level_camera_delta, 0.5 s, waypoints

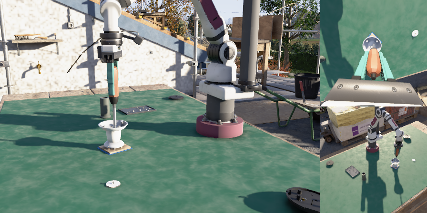R -144 199 1012, 0 100 0, -18 0 -98, 29. Camera 391, 0 24 97, 100 1 0

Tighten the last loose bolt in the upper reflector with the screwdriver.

R500503501498500501471
